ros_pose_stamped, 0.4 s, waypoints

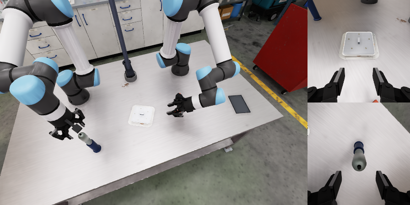R 503 -332 263, 1 0 -100, 64 -77 1, 60. L 469 150 125, -38 -72 -57, -88 48 -1, 50. Camera 871 -69 829, -56 16 -81, 33 94 -4
right_pose: {position: {x: 0.5034, y: -0.3322, z: 0.2633}, orientation: {x: 0.940, y: 0.341, z: 0.005, w: 0.002}}
right_gripper: {position: 0.0603}
left_pose: {position: {x: 0.4688, y: 0.1500, z: 0.1251}, orientation: {x: 0.452, y: -0.763, z: 0.241, w: 0.395}}
left_gripper: {position: 0.0500}

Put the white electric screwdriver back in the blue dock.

right_pose: {position: {x: 0.5035, y: -0.3322, z: 0.2790}, orientation: {x: 0.940, y: 0.341, z: 0.002, w: 0.001}}
left_pose: {position: {x: 0.4689, y: 0.1500, z: 0.1251}, orientation: {x: 0.452, y: -0.763, z: 0.240, w: 0.395}}
